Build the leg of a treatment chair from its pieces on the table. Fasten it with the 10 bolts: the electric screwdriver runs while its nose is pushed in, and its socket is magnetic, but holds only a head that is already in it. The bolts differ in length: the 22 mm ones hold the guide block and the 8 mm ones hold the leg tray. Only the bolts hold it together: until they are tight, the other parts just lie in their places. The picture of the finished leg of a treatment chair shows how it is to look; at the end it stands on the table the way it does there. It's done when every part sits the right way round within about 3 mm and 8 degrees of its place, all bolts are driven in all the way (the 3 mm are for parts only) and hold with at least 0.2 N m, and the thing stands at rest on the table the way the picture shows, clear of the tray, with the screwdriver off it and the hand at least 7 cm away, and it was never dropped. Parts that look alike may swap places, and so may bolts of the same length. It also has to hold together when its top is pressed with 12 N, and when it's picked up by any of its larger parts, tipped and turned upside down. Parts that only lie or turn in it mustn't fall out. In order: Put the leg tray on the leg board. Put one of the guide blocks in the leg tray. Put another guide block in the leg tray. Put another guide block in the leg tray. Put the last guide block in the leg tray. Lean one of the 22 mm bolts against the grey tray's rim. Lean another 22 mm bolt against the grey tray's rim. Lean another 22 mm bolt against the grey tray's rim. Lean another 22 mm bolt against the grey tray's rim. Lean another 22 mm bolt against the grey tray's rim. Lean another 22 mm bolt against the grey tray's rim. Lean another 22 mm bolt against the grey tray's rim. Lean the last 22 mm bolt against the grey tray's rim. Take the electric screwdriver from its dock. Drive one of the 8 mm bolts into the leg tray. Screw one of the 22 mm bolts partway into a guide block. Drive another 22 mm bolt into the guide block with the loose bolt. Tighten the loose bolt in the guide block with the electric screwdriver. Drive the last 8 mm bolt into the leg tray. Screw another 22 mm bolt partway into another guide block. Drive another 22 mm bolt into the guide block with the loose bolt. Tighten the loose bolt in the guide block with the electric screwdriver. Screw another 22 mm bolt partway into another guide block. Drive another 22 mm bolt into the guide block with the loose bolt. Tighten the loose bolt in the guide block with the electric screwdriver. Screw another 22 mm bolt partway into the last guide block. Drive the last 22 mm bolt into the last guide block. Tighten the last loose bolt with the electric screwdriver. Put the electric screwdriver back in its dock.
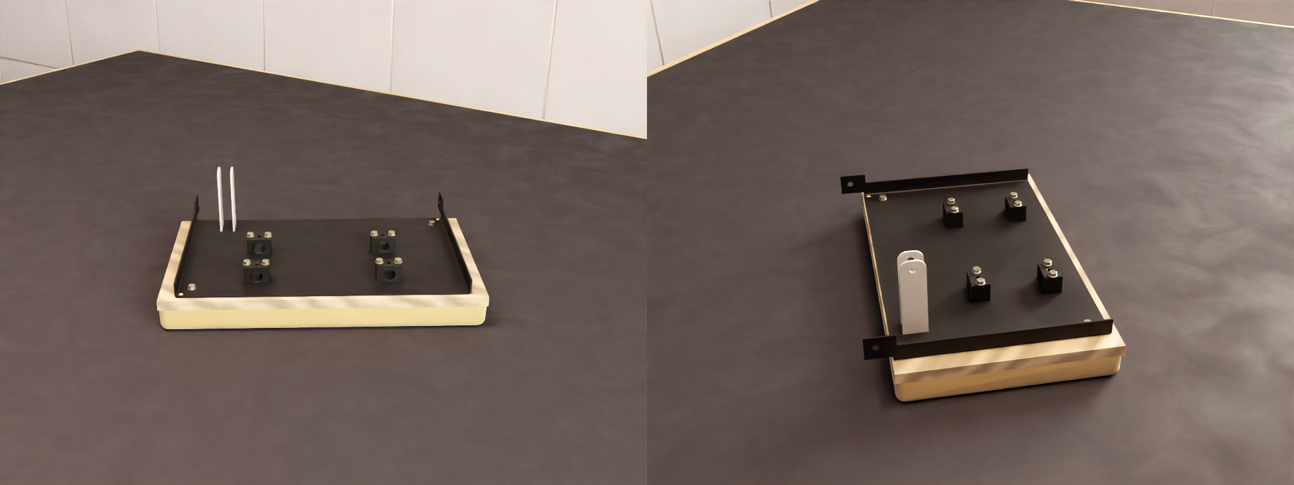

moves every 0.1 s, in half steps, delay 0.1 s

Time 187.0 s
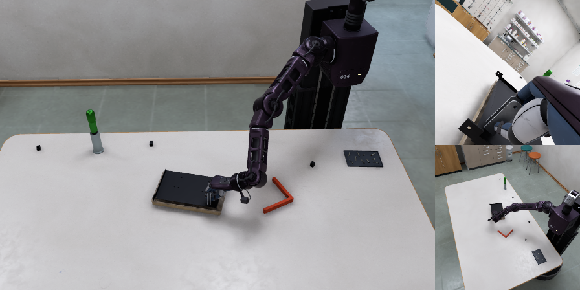C541 R497817537458590505411458518002t514529604i514549604m506537553r491536547l482535543e549747582

R503500501
R503498501501502504500
R503498503
R503498503
R503498503
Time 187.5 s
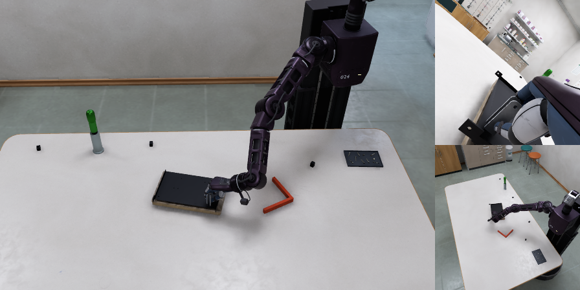C541 R497818536457590505411457518002t514529604i514549604m506537553r491536547l482535543e551749582

hold
R505496502
R506496504t502531484
R505496507
R501494508
